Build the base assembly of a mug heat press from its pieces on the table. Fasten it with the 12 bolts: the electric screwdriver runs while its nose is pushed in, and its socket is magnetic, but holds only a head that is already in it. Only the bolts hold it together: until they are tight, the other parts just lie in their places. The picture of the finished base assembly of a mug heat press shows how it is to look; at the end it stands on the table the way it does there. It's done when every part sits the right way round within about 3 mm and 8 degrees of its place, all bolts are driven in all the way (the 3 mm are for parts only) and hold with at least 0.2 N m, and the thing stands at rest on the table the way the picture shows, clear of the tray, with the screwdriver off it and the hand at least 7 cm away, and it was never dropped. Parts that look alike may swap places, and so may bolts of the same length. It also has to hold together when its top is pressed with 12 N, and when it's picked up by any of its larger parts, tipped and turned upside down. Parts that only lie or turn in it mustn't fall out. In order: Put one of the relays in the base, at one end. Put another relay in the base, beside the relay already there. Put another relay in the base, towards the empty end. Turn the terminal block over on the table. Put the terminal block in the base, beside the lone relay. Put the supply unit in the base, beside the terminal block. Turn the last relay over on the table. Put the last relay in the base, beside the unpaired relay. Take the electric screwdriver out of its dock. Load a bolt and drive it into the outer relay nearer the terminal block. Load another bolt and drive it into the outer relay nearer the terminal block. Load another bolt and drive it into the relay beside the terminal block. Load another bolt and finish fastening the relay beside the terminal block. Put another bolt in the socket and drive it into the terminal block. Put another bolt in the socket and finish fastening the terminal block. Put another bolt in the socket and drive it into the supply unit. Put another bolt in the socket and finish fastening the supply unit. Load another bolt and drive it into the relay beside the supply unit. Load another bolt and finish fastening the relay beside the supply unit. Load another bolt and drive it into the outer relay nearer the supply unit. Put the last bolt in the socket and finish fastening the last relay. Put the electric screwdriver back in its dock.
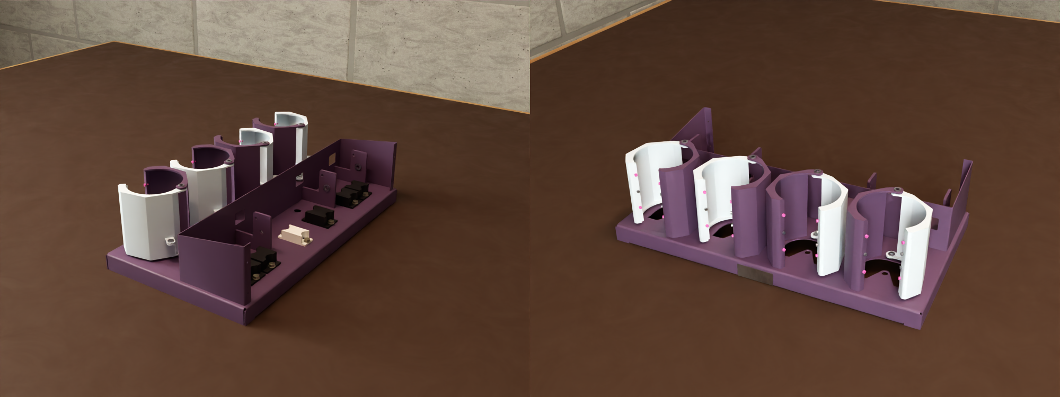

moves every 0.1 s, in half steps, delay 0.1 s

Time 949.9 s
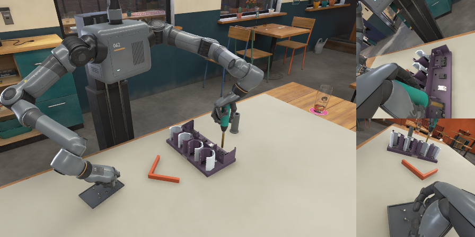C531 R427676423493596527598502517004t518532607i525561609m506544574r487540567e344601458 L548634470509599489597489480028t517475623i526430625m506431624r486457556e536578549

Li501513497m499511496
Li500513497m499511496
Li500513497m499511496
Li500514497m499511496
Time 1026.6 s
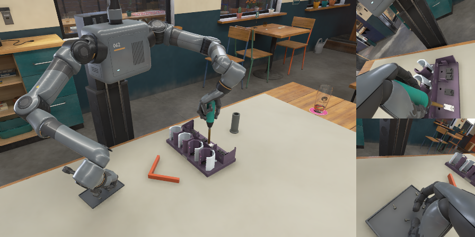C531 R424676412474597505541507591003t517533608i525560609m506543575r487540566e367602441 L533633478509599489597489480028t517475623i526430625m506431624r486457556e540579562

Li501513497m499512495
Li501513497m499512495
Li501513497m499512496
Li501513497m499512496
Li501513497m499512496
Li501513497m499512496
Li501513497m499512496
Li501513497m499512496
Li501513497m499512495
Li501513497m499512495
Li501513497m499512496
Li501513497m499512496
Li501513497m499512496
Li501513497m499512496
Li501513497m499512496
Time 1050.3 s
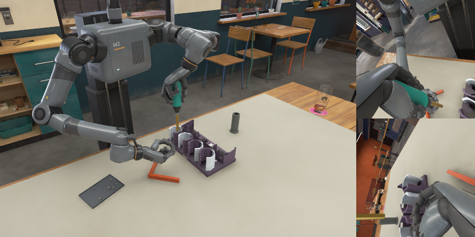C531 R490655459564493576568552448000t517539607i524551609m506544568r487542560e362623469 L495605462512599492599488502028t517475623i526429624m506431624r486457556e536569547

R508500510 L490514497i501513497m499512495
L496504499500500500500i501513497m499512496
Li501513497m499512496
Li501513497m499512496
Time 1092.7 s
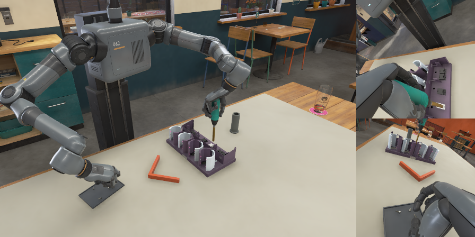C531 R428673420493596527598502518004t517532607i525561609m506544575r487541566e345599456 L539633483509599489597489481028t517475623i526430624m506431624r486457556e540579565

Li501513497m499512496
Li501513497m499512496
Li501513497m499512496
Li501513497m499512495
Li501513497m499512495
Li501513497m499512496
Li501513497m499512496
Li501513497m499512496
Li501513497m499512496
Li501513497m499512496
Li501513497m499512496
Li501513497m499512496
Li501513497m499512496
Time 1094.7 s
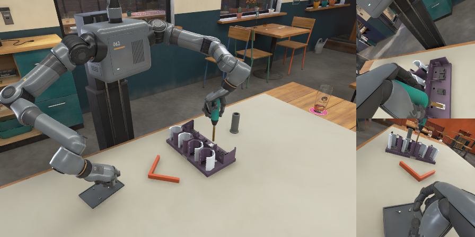C531 R428673420493596527598502518004t517532607i525561609m506544575r487541566e345599456 L539633483509599489597489481028t517475623i526430624m506431624r486457556e540579565

Li501513497m499512496
Li501513497m499512495
Li501513497m499512495
Li501513497m499512496
Li501513497m499512496
Li501513497m499512496
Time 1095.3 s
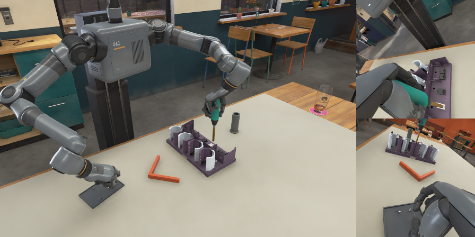C531 R428673420493596527598502518004t517532607i525561609m506544575r487541566e345599456 L539633483509599489597489481028t517475623i526430624m506431624r486457556e540579565

Li501513497m499512496
Li501513497m499512496
Li501513497m499512496
Li501513497m499512496
Li501513497m499512495
Li501513497m499512495
Li501513497m499512496
Li501513497m499512496
Li501513497m499512496
Li501513497m499512496
Li501513497m499512496
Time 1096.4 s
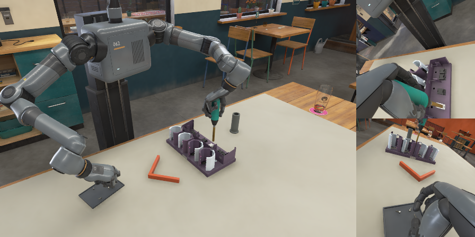C531 R428673420493596527598502518004t517532607i525561609m506544575r487541566e345599456 L539633483509599489597489481028t517475623i526430624m506431624r486457556e540579565

Li501513497m499512496
Li501513497m499512496
Li501513497m499512496
Li501513497m499512496
Li501513497m499512496
Li501513497m499512496
Li501513497m499512496
Li501513497m499512496
Li501513497m499512496
Li501513497m499512496
L500500500i501513497m499512496
L500504500i501513497m499512496
L498510501i501513497m499512496
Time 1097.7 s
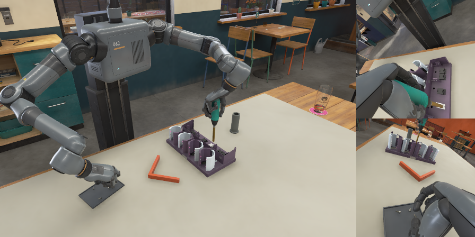C531 R428673420493596527598502518004t517532607i525561609m506544575r487541566e345599456 L539634483509599489597489481028t517475623i526430624m506431624r486457556e540579565

L499512503i501513497m499512495
L499510503i501513497m499512495
L499506503i501513497m499512496
L498502501i501513497m499512496
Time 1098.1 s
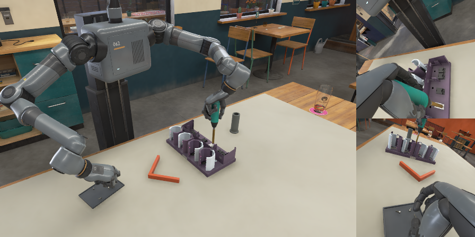C531 R428673420493596527598502518004t517532607i525561609m506544575r487541566e345599456 L539637483509599489598489481028t517475623i526430624m506431624r486457556e540581565

L500500500i501513497m499512496
Li501513497m499512496
L500498500i501513497m499512496
L501498502t503473491i501513497m499512496
L499498504i501513497m499512496
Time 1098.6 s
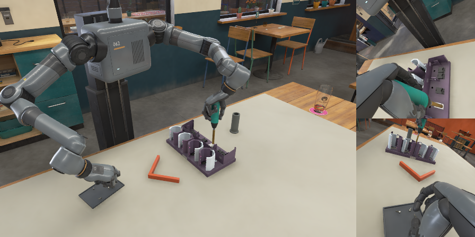C531 R428673420493596527598502518004t517532607i525561609m506544575r487541566e345599456 L539637483509599489597489481028t517475623i526430624m506431624r486457556e540581565

L496498501i501513497m499512496
L495498498i501513497m499512496
L501498496i501513497m499512496
L504498499i501513497m499512496
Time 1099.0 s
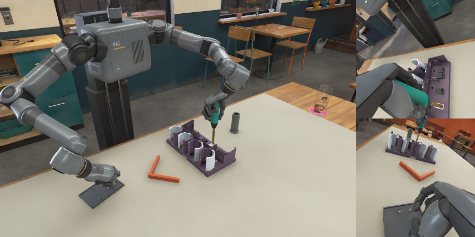C531 R428673420493596527598502518004t517532607i525561609m506544575r487541566e345599456 L539638483509599489597489481028t517475623i526430624m506431624r486457556e540581565

L501498504i501513497m499512496
L498496505i501513497m499512496
L496496501i501513497m499512495
L497498497i501513497m499512496
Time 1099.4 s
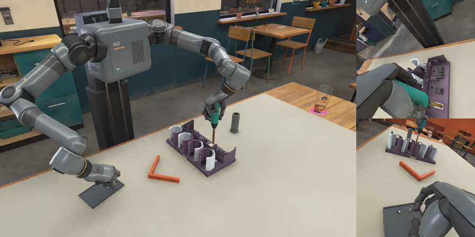C531 R428673420493596527598502518004t517532607i525561609m506544575r487541566e345599456 L539638483509599489597489481028t517475623i526430625m506431624r486457556e540581565

L501498497i501513497m499512496
L504498499i501513497m499512496
L501498502i501513497m499512496
L498498505i501513497m499512495
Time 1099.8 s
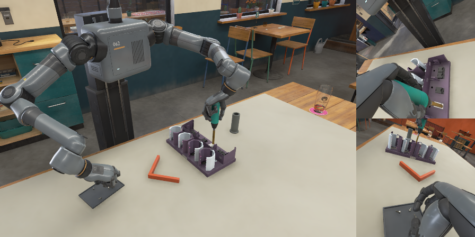C531 R428673420493596527598502518004t517532607i525561609m506544575r487541566e345599456 L539638483509599489597489481028t517474623i526429625m506431624r486457556e540581565

L497500503499500498500i501513497m499512496
Li501513497m499512496
Li501513497m499512496
L500498500i501513497m499512496
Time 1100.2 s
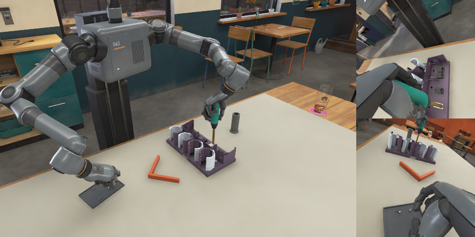C531 R428673420493596527598502518004t517532607i525561609m506544575r487541566e345599456 L539638483510599489597488480028t517475623i526430625m506431624r486457556e540582565

Li501513497m499512496
Li501513497m499512496
Li501513497m499512495
Li501513497m499512495
Li501513497m499512496
Li501513497m499512496
Li501513497m499512496
Li501513497m499512496
Li501513497m499512496
Li501513497m499512496
Li501513497m499512496
Li501513497m499512496
Li501513497m499512496
Li501513497m499512496
Li501513497m499512496
Li501513497m499512496
Li501513497m499512496
Li501513497m499512496
Li501513497m499512496
Li501513497m499512496
Li501513497m499512495
Li501513497m499512495
Li501513497m499512496
Li501513497m499512496
Li501513497m499512496
Li501513497m499512496
Li501513497m499512496
Li501513497m499512496
Li501513497m499512496
Li501513497m499512496
Li501513497m499512496
Li501513497m499512496
Li501513497m499512496
Li501513497m499512496
Li501513497m499512496
Li501513497m499512496
Li501513497m499512496
Li501513497m499512496
Li501513497m499512496
Li501513497m499512496
Li501513497m499512496
Li501513497m499512496
Li501513497m499512496
Li501513497m499512496
R498498501500502500500i500499500 Li501513497m499512496
R498492501500508500500 Li501513497m499512496
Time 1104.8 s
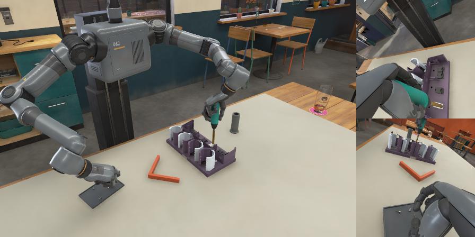C531 R428673420493596527598502518004t517532607i525561609m506544575r487541566e345599456 L539638483509599489597489481028t517474623i526430625m506431624r486457556e540582565

R499482498499516498500 Li501513497m499512496
R499468496499528498500 Li501513497m499512496
R498458494500540500500e464470519 Li501513497m499512496
R499450490500550500500 Li501513497m499512496e504494499
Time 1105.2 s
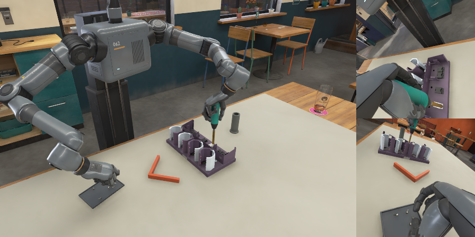C531 R428669420497596527600502505003t517532607i525560609m506544575r487541566e341596459 L539638483509599489597489481028t517474623i526429625m506431624r486457556e540582565

R502448482500556500500 Li501513497m499512496
R505452473500558500500 Li501513497m499512496
R506460464500560500500 Li501513497m499512496
R508470455500560500500 Li501513497m499512496
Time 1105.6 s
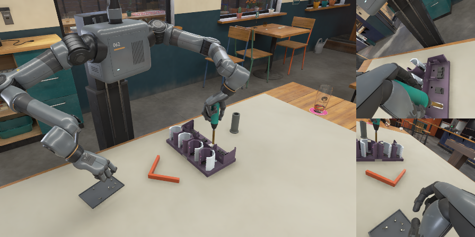C531 R428658416507596526594502466003t517532607i525560609m506544575r487541566e334590464 L539638483510599489597488480028t517475623i526430625m506431624r486457556e540581565

R508482449499560498500 Li501513497m499512496
R502490446499562498500 Li501513497m499512496
R494498451500562500500 Li501513497m499512496
R482506468500560500500 Li501513497m499512496
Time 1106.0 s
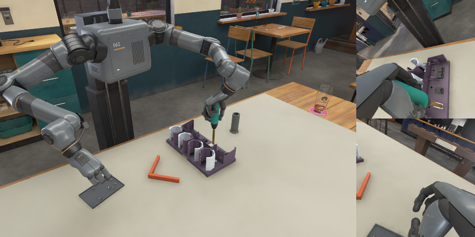C531 R430653405519596520569502428003t517532607i525560609m506544575r487541566e334593468 L539638483509599489597489480028t517474623i526430625m506431624r486457556e540581565

R475512488500560500500 Li501513497m499512496
R467520509500562500500 Li501513497m499512496
R466530523498562501500 Li501513497m499512495
R470542530499560503500 Li501513497m499512495
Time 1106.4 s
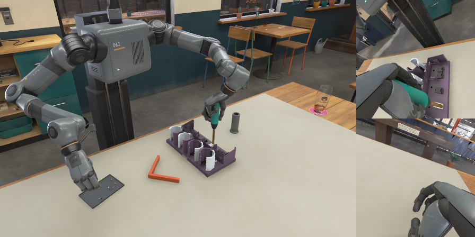C531 R425655400527596510530502405003t517532607i525560609m506544575r487541566e336606479 L539638483509599489597489481028t517474623i526430625m506431624r486457556e540581565

R476550529501560502500 Li501513497m499512496
R484558522501560502500 Li501513497m499512496
R491562518501558502500 Lt504473491i501513497m499512496
R498556513500552500500 Li501513497m499512496
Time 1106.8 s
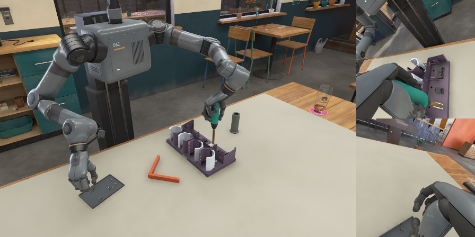C531 R419665405528596497485501401003t517532607i525560609m506544575r487541566e345620496 L539638483510599489597488480028t517474623i526430625m506431624r486457556e540581565

R500546511500542500500 Li501513497m499512496
R500534506501528502500 Li501513497m499512496
R501522502501516502500 Lt503474491i501513497m499512496
R500510500500508500500 Li501513497m499512496
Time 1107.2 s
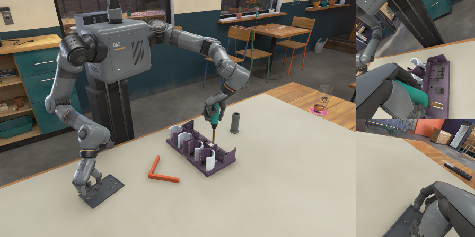C531 R419675407526596489455501411003t517532607i525560609m506544575r487541566e357628502 L539638483509599489597489480028t518474623i526429625m506431624r486457556e540581565

Li501513497m499512496
Li501513496m499512495
Li501513496m499512495
Li501513497m499512496
Lt502474491i501513497m499512496
Li501513497m499512496
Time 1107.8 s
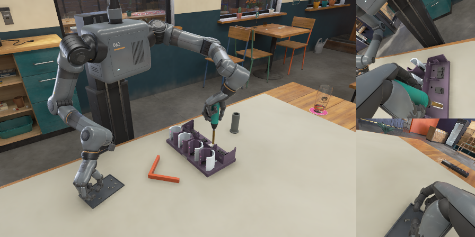C531 R419676407525596488452501412003t517532607i525560609m506544575r487541566e359629503 L539638483509599489597489481028t518474623i526429624m506431624r486457556e540581565

Li501513497m499512496
R503502501 Li501513497m499512495
R506508500 Li501513497m499512495
R508514499 Li501513497m499512495
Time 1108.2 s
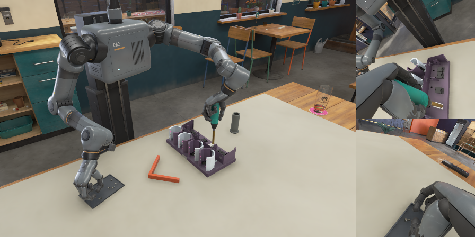C531 R419676407525596488452501412003t517532607i525560609m506544575r487541566e359629503 L539638483510599489597488481028t517474623i526429624m506431624r486457556e540581565

R510520499 Li501513497m499512496
R510520499 Li501513497m499512496
R506516498e502500493 Li501513497m499512496
R502510499 Li501513497m499512496
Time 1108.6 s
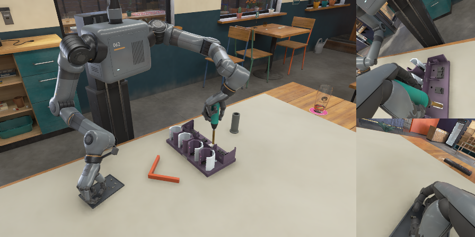C531 R422680406525596488452501412003t517532607i525560609m506544575r487541566e361630502 L539638483510599489597488481028t517474623i526429624m506431624r486457556e540581565

R498506501 Li501513497m499512496
R498504501 Li501513497m499512496
Li501513497m499512496
Rt499500501 Li501513497m499512495
Rt499502501i500498500 Li501513497m499512495
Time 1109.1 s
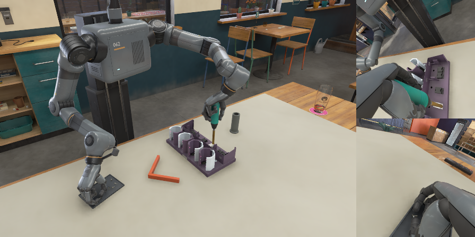C531 R422681406525596488452501412003t518532607i525560609m506544575r487541566e361630501 L539638483509599489597488481028t517474623i526429624m506431624r486457556e540581565

Rt499504501i499495500 Li501513497m499512496
Li501513497m499512496
Rt500503500i500495500 Li501513497m499512496
Rt500503500i500495500 Li501513497m499512496
Ri500495500 Li501513497m499512496
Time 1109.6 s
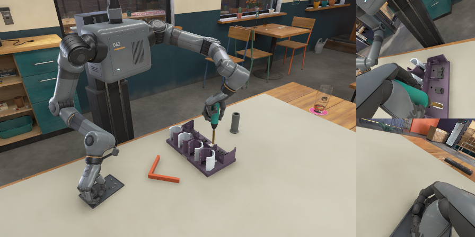C531 R422681406525596488452501412000t517536607i525555609m506544575r487541566e361630501 L539638483510599489597488481028t517474623i526429624m506431624r486457556e540581565

Rt500498501i500500499 Li501513497m499512496
Rt500501499i500498498m500500498r500500499 Li501513497m499512496
Rm500500497r500500497 Li501513497m499512495
Rt500502499m500500497 Li501513497m499512495
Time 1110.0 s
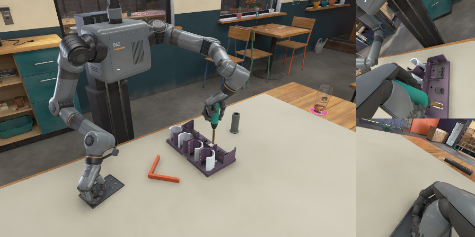C531 R422681406525596488452501412000t518536607i524553608m506544574r487541566e361630501 L539638483510599489597488481028t517474623i526429624m506431624r486457556e540581565

Rt500502500m500500497r500500497 Li501513497m499512496
Rm500500497r500500497 Li501513497m499512496
Rm500500497 Li501513497m499512496
Rm500500497r500501498 Li501513497m499512496
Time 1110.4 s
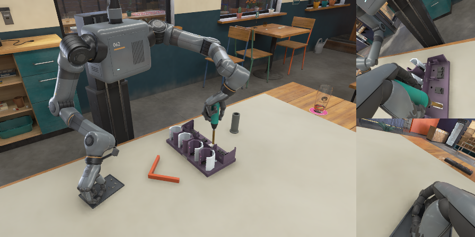C531 R422681406525596488452501412000t518536607i524553608m506544570r487541562e361630501 L539638483510599489597488481028t517474623i526429624m506431624r486457556e540581565

Li501513497m499512496
Li501513497m499512496
Rr500500499 Li501513497m499512496
Li501513497m499512496
Li501513497m499512496
Li501513497m499512496
R498498501 Li501513497m499512496
